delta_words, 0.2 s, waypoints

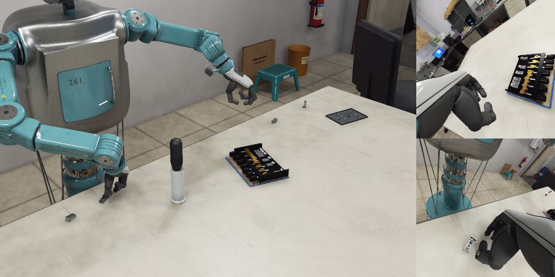R -289 810 1120, -23 97 -11, 33 19 92, 6, tips 18 32 106, 18 63 108, 6 43 74. L 118 662 1455, 0 100 0, -99 0 15, 7, tips 18 -32 106, 18 -63 108, 6 -44 75. Base. Camera 823, 0 48 88, 100 0 0

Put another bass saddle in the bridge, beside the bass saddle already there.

R left 24 down 10 near 6 tipnear 2 tipleft 4 open 1t500500501i500500500m500500500 L right 0 tipaway 0 close 1t500500500i500500500m500500500 B500500500
